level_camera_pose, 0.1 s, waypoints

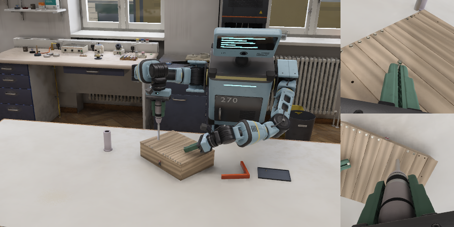R -51 618 1575, -1 100 -3, -97 0 25, 32. L 85 780 1522, -85 47 22, 24 -1 97, 2. Base. Camera 1643, 0 37 93, 100 -1 0
R487655644499600497403500525032 L521695630415547522524499597002 B500500500

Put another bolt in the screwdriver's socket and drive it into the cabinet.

R505651638499600497403500525000 L535691626409535524525499597000
